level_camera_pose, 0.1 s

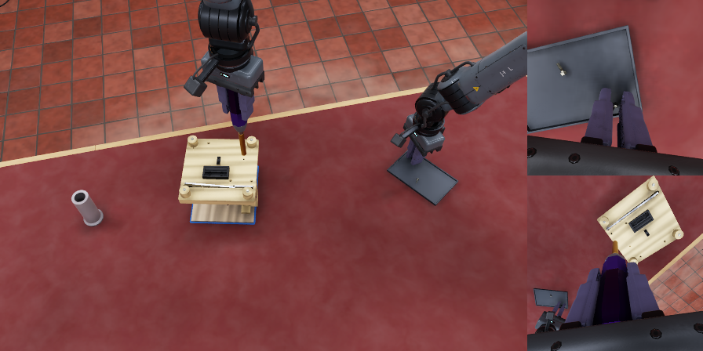R -74 707 611, 0 100 0, -89 0 46, 29. L 347 1060 738, -1 100 0, -36 -1 93, 13. Base. Camera 1078, -3 84 55, 100 4 0
R482677403500600500411500546029 L587765435499600500464499593013 B500500500

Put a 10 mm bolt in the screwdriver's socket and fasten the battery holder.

R481677403500600500411501546019 L586765435499600500464499593000
